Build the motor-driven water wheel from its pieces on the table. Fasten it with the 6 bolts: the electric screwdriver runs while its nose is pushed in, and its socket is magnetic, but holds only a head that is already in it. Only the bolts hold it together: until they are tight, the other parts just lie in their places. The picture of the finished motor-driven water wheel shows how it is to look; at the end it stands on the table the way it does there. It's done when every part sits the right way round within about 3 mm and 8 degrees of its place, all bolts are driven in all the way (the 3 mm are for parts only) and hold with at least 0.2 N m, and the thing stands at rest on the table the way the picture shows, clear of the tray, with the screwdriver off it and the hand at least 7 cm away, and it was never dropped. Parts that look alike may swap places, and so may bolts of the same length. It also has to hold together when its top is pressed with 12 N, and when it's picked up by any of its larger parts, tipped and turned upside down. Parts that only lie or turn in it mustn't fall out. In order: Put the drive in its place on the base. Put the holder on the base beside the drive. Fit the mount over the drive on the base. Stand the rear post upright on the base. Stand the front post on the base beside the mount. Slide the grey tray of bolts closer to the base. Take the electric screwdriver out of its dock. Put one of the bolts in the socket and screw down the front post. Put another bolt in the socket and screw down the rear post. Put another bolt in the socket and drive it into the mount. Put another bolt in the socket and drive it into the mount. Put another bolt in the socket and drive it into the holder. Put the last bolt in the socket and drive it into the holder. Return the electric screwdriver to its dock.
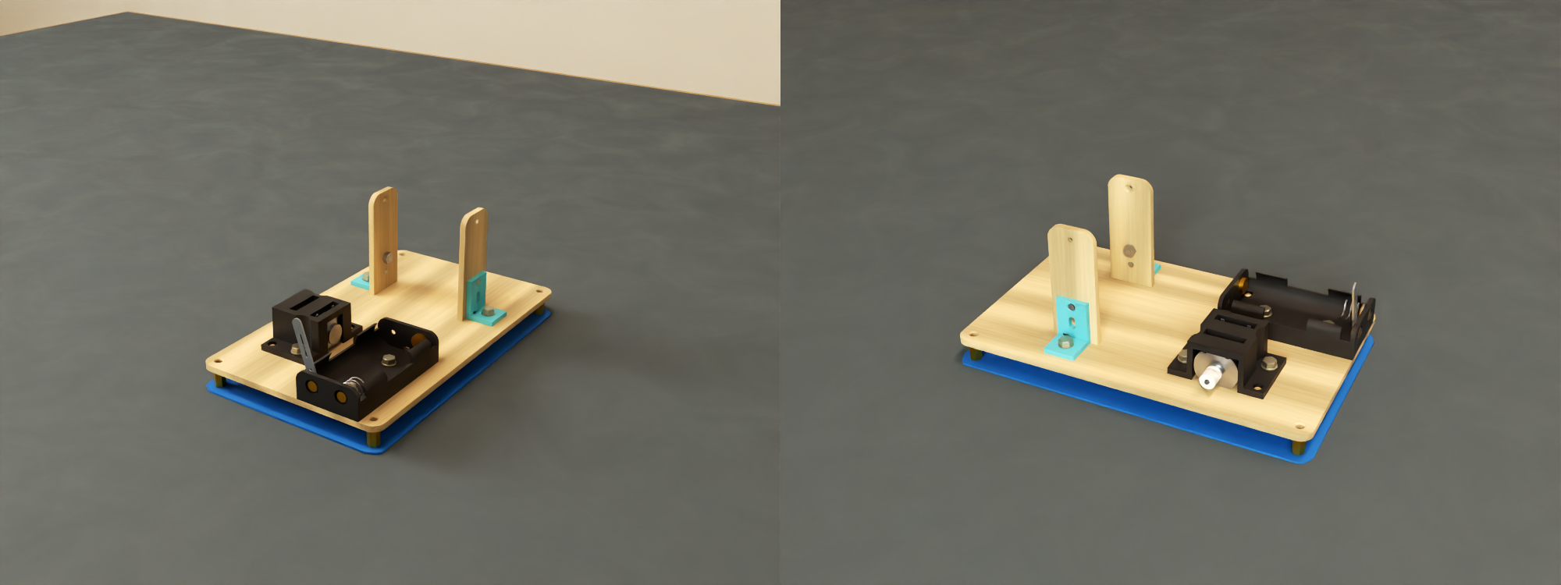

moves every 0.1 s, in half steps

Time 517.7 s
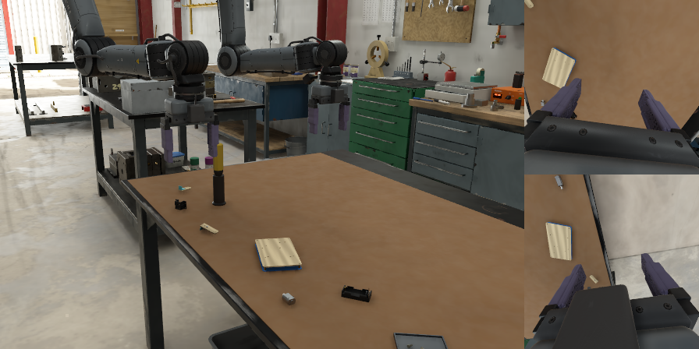C517 R462569513500600500413500451094e395518573 L549571597500600500588500548094e480525654

hold
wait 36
B500502497
B499505492
B497510485
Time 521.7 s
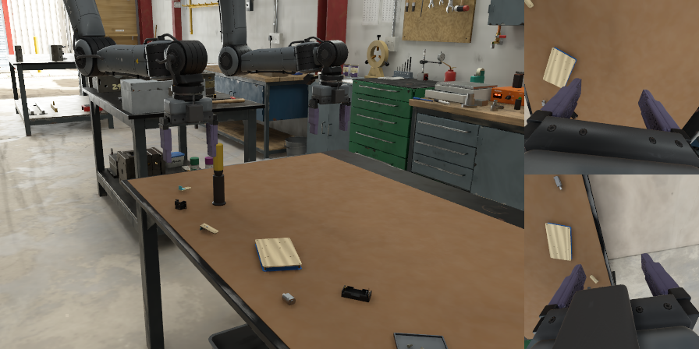C517 R461569513500600500412500452094e395518574 L550571596500600500588500547094e481525654

B496515479
B496520472
B495524466
B494527459
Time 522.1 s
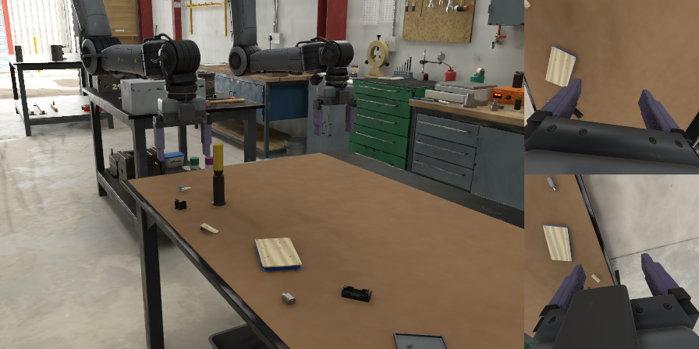C517 R457569516500600500408500461094e397518582 L553571590500600500592500538094e489525654

B494531454
B494535449
B493539443
B492542438
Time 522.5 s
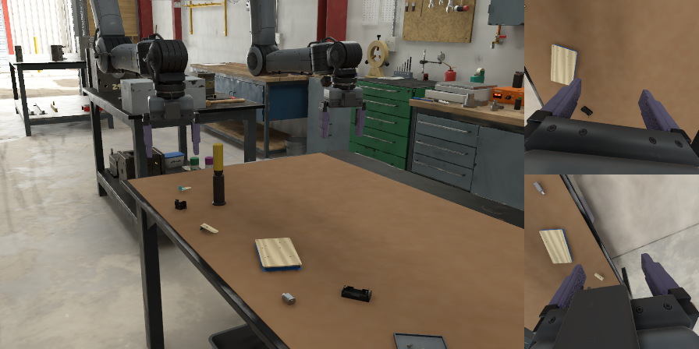C517 R451569520500600500403500474094e401518596 L556571580500600500597500525094e503525653

B492545435
B492548431
B491550427
B491552424
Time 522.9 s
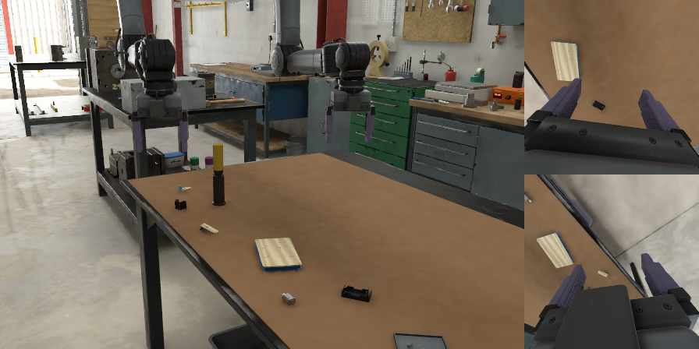C517 R442569530500600500400500499094e410518614 L559571563500600500600500500094e522525647

B491553422
B491555421
B491556419
B491556418
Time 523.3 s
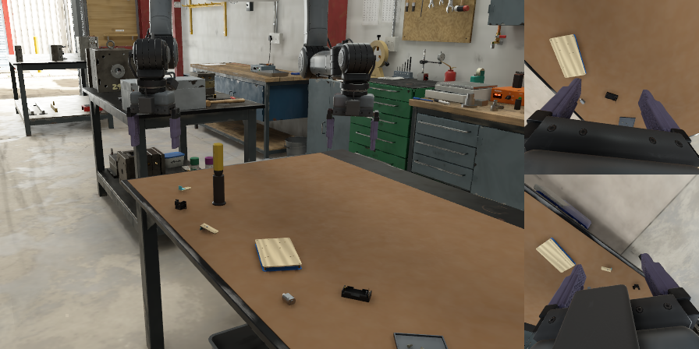C517 R436569541500600500402500520094e426518631 L557571547500600500598500479094e542525635

B491556417
B491556418
B491556419
B491555420
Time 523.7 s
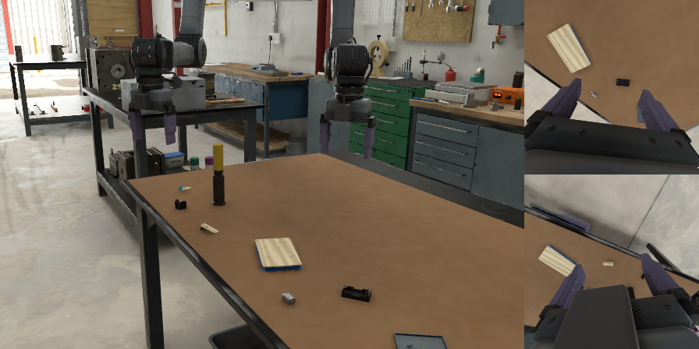C517 R432569556500600500412500547094e445518644 L550571527500600500588500452094e559525619

B491554422
B491552425
B491550428
B492547431
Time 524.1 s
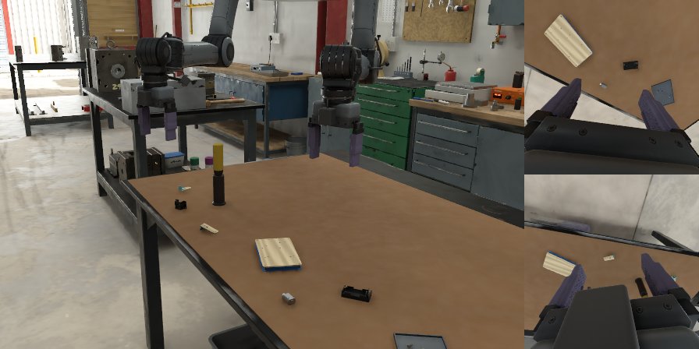C517 R433569568500600500425500566094e466518651 L541571514500600500574500433094e571525600

B492544435
B492541439
B493538444
B493535450
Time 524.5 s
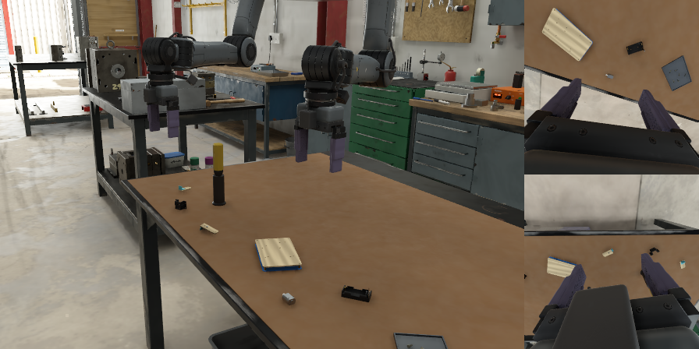C517 R435569578500600500438500579094e483518654 L531571504500600500561500421094e577525583

B494531455
B495526461
B495522466
B496519473
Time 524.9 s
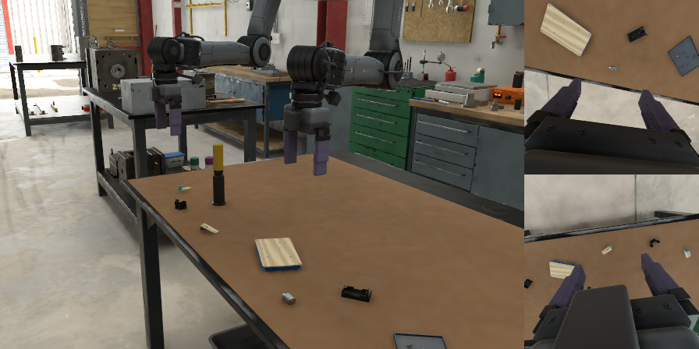C517 R437569584500600500448500585094e494518653 L524571500500600500551500414094e579525572

B497514480
B498509486
B499505492
hold
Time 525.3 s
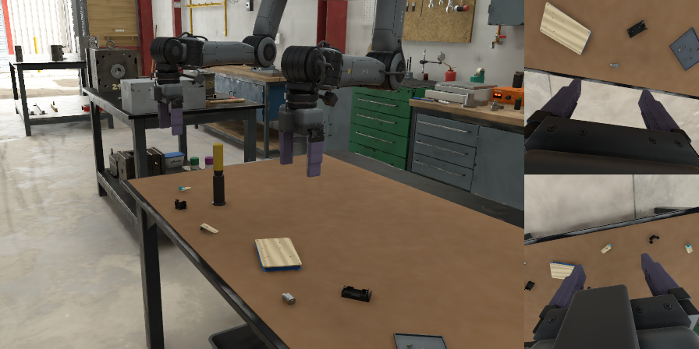C517 R438569586500600500451500587094e499518653 L522571498500600500548500412094e579525568

hold
hold
hold
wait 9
R500502500 L500502500
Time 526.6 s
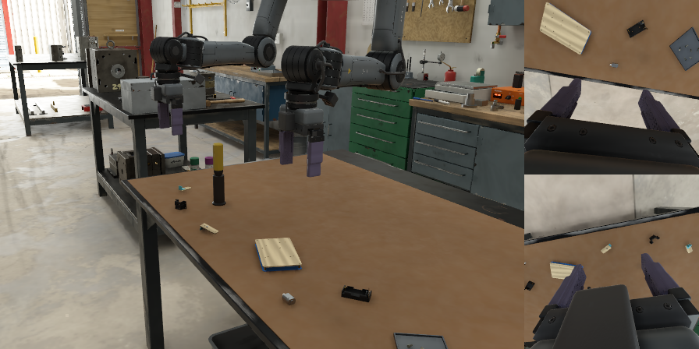C517 R438569586500600500451500587094e499518653 L522571498500600500548500412094e579525568

R500510500e500510500 L500510500e500510500
R500524500e500526500 L500524500e500526500
R500538500e500540500 L500538500e500540500
R500548500e500550500 L500548500e500550500
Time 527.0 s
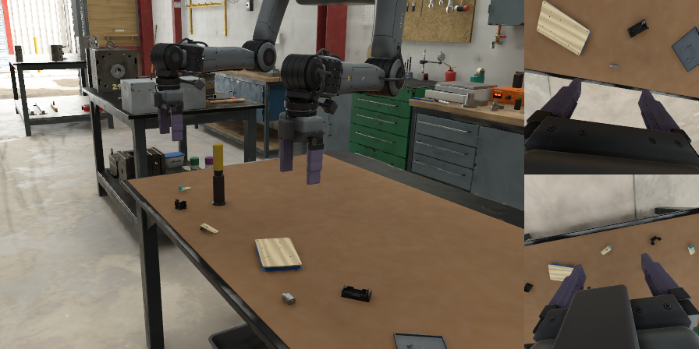C517 R438575586500600500451500587094e499523653 L522576498500600500548500412094e579530568

R500556500e500558500 L500556500e500558500
R500562500e500566500 L500560500e500566500
R500562500e500574500 L500562500e500574500
R500558500e500578500 L500560500e500580500
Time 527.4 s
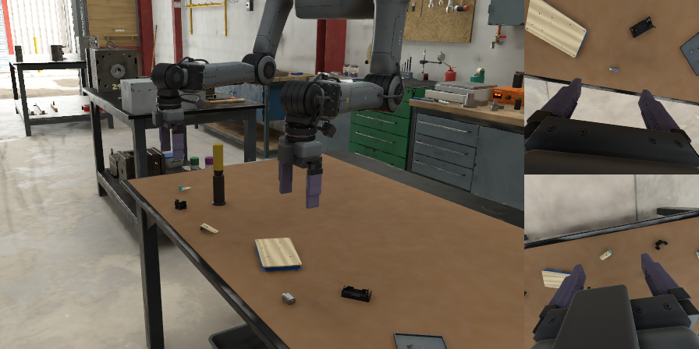C517 R438588586500600500451500587094e499533653 L522590498500600500548500412094e579540568

R500552500e500580498 L500552502e500580500
R500542500e498574498 L500540500e500576500
R500528498e498564498 L500528500e498566498
R500514498e498546498 L500514500e498548498
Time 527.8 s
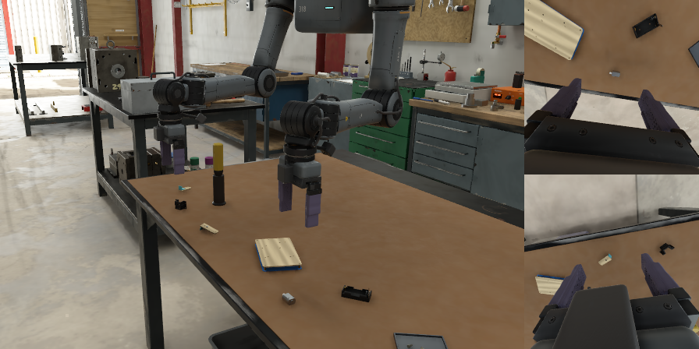C517 R438598586500600500451500587094e499543653 L522599498500600500548500412094e579550568

hold
hold
hold
hold
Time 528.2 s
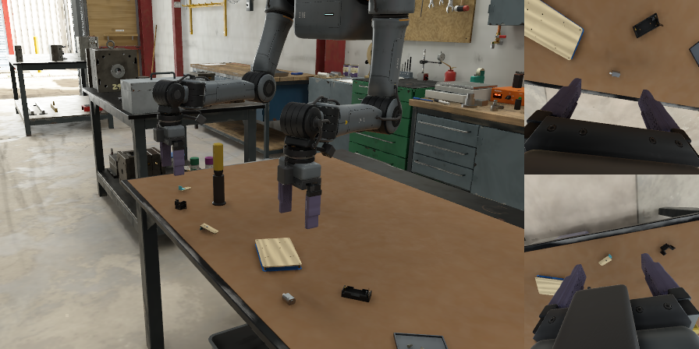C517 R438598586500600500451500587094e499546653 L522600498500600500548500412094e579553568

hold
hold
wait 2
E492500
E471500
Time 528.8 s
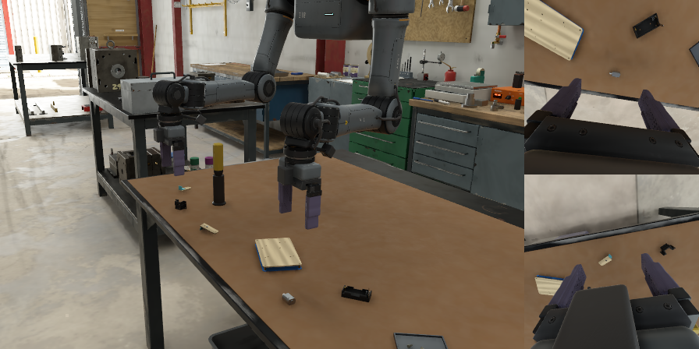C517 R438598586500600500451500587094e499546653 L522600498500600500548500412094e579553568

E439499
E406499
E380498
E366498
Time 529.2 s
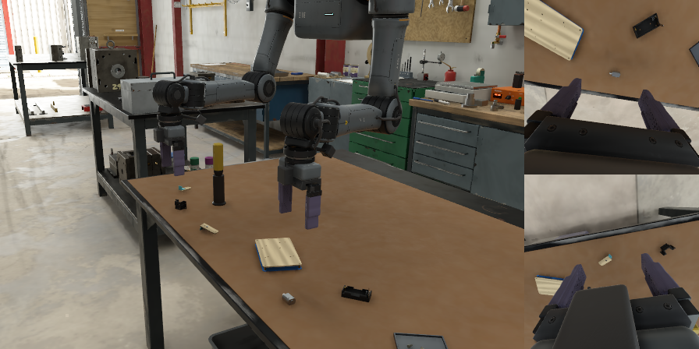C517 R438598586500600500451500587094e499546653 L522600498500600500548500412094e579553568

E365498
E378499
E404499
E440499
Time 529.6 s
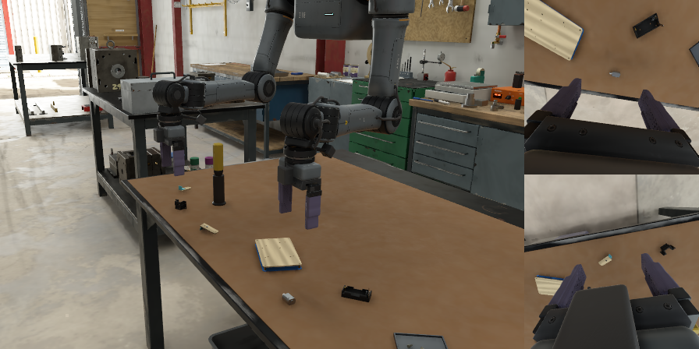C517 R438598586500600500451500587094e499546653 L522600498500600500548500412094e579553568

hold
hold
hold
hold
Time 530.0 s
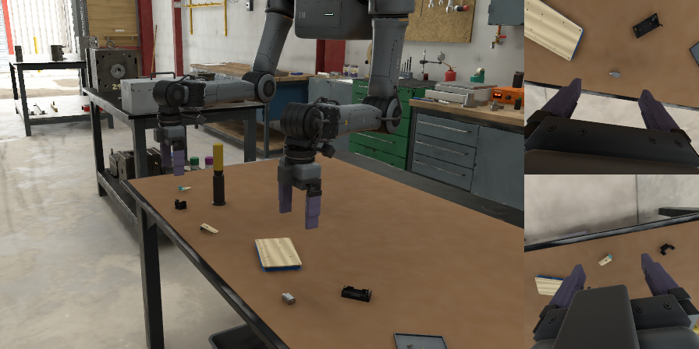C517 R438598586500600500451500587094e499546653 L522600498500600500548500412094e579553568

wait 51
L500500500500500500460
R494504506498498504500 L495502497497504501460
R486508517498494508500 L487504495495512502460
R475520537494486515500 L476510494492526502500
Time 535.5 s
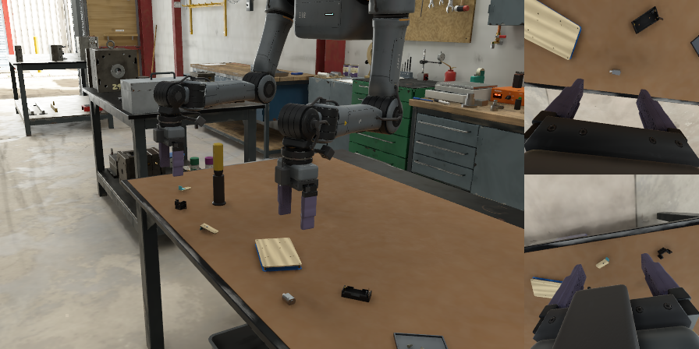C517 R435599588495600498448499585094e499547655 L520600498499600497542498409080e579553567

R460532551491476525500 L463516489486538504460
R451542564489468533500 L455524486482550504463
R444548572489462537500 L449530485480558503500
R449548572489460537500e509510603 L452532487479562500500
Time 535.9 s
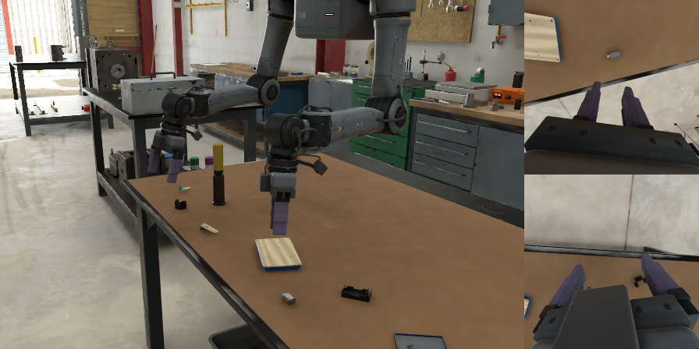C517 R425609602473595486429490570094e502551672 L509606494494599485503485401036e581553562

R456544567490462535500 L460532489481564497500
R466534552493470528500 L473536492485564494500
R477524533497478519500 L479538493490564492500
R489514517497488510500 L489540494495564488500
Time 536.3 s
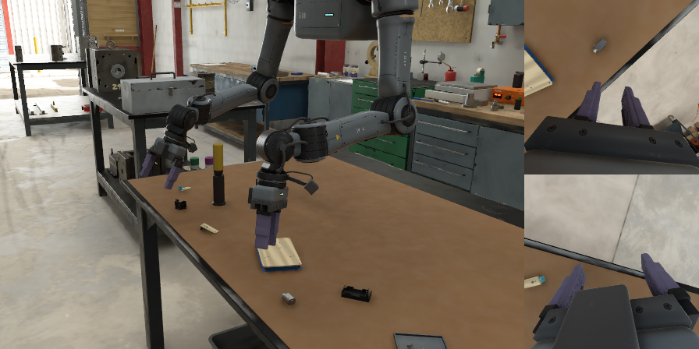C517 R419616612461589476419479555094e502550689 L504613493490597479461477411036e583552553

L501544498499564486500
L513550505503564486500
L523552508510562485500
R498500499500500500500 L533550514515556485500
